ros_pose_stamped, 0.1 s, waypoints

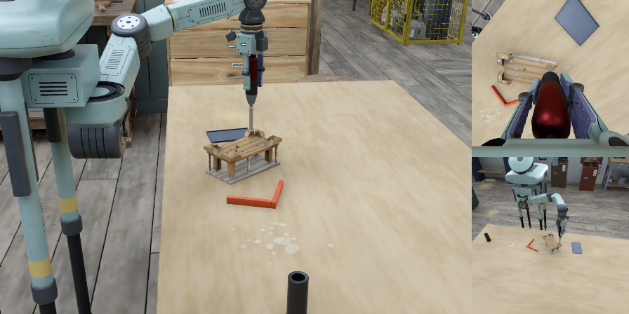R 593 477 243, 0 0 -100, 61 80 0, 35. Base. Camera 477 -1224 760, 4 91 -41, 100 -4 0
pose: {position: {x: 0.5934, y: 0.4765, z: 0.2427}, orientation: {x: 0.320, y: 0.947, z: 0.001, w: 0.001}}
gripper: {position: 0.0354}
base: {forward: 0.0000, left: 0.0000, turn_left: 0.000}

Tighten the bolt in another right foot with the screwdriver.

pose: {position: {x: 0.5946, y: 0.4770, z: 0.2396}, orientation: {x: 0.320, y: 0.947, z: 0.001, w: 0.002}}
gripper: {position: 0.0000}
base: {forward: -0.0002, left: 0.0005, turn_left: 0.000}
